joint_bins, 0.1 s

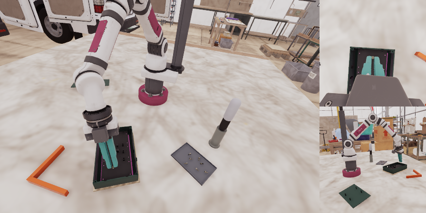R joints 8 41 96 21 40 -68, 489 3 844, 24 26 -93, 44 -89 -14, 6. Camera 697 155 1258, -78 -12 -62, -23 97 10

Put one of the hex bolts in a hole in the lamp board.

128 132 127 133 119 125 0
